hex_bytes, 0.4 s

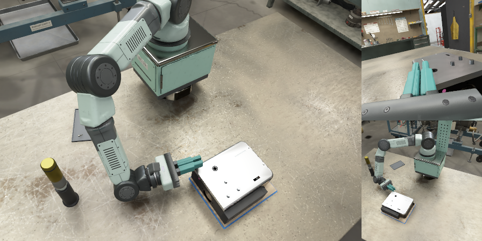R 108 722 392, 94 -13 30, 31 0 -95, 6. Camera 829, 6 80 60, 100 -8 0

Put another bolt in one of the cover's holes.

7E18067FC800800800FFF
